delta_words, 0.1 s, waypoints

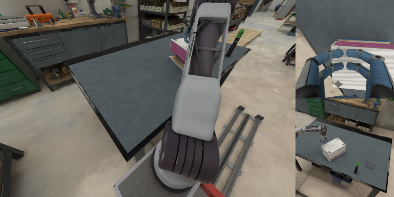R 293 236 758, -2 100 -6, -33 5 94, 6, tips 18 -11 131, 18 11 131, -18 11 131, -18 -10 131. Base. Camera 439, 0 72 70, 100 0 0

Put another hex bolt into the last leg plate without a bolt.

R left 3 down 4 tipaway 0 open 1t500500500i500500500m500499500r500501500 B500500500
